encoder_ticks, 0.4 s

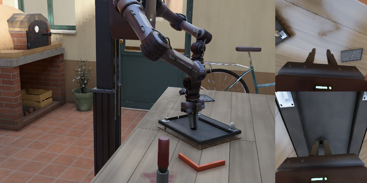R joints 45 41 -87 92 -55 -35 -9, 390 -157 810, 8 3 -100, 67 74 7, 16. L joints 44 60 -71 113 -77 -28 151, 353 240 919, 0 0 -100, -26 97 0, 38. Torso joints 876. Base. Camera 531 -1649 1367, -26 93 -26, 96 28 1
2563,2513,1059,3091,1418,1649,1940,16,2549,2727,1239,3333,1168,1724,3769,38,876,0,0,2048

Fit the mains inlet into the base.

2560,2515,1058,3095,1419,1646,1942,0,2549,2728,1239,3334,1168,1724,3770,38,876,0,0,2048
